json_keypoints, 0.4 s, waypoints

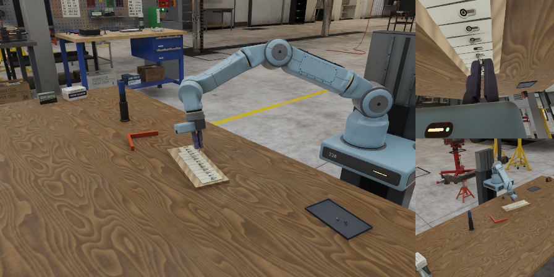R 633 -314 70, 6 31 -95, -98 18 0, 6. Base. Camera 1273 510 551, -58 -71 -40, -77 63 0
{"arm": {"points": [625.4, -351.5, 184.4, 645.3, -316.8, 70.5, 619.8, -312.0, 70.4]}, "base": [0.0, 0.0, 0.000]}

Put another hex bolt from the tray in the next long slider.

{"arm": {"points": [624.5, -394.0, 153.0, 648.1, -351.1, 42.8, 625.6, -345.1, 42.8]}, "base": [0.0, -0.1, 0.000]}
